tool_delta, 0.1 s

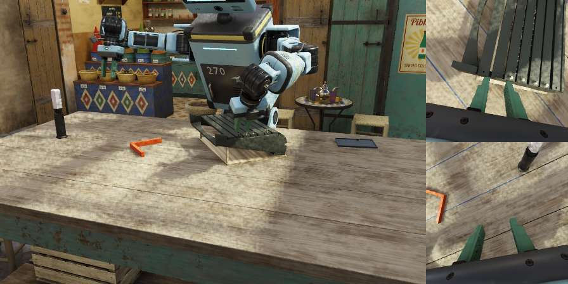R -452 243 1655, -14 97 -22, -86 0 51, 44. L 93 357 1231, -15 84 51, 94 -3 34, 26. Base. Camera 498, 0 32 95, 100 1 0

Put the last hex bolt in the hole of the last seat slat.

R500500500 L499501500500500499500 B500500500
